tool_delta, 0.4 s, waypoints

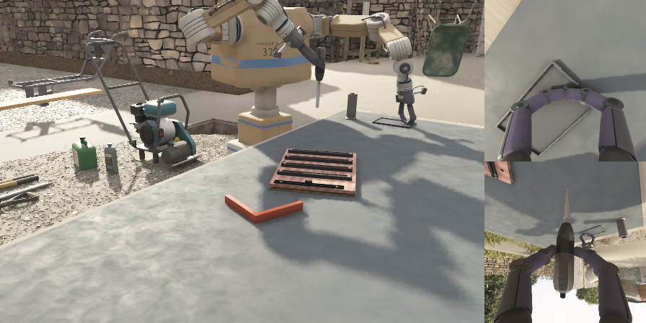R 252 170 1478, 71 70 8, -14 2 99, 22, tips 0 -20 146, 0 19 144. L 660 435 1704, 20 98 3, 14 0 -99, 0, tips 0 8 129, 0 -6 130. Base. Camera 1196, 0 33 95, 100 0 0

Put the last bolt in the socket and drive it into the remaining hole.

R430496477500500500485t500532484i500455469 L487514439488487455500t500497498i500506496
